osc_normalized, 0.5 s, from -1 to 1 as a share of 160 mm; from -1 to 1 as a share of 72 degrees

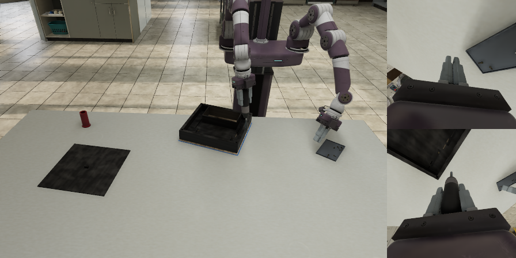R 506 -137 257, 8 15 -98, -46 88 10, 35. L 540 225 80, 30 -42 -86, 8 91 -41, 5. Base. Camera 1650 -311 877, -82 -4 -56, -6 100 0

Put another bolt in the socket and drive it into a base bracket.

[0.143, -0.297, -0.051, -0.086, 0.060, -0.319, 0.47, 0.178, 0.289, -0.080, 0.235, -0.176, -0.374, 0.84, 0.000, 0.000, 0.000]
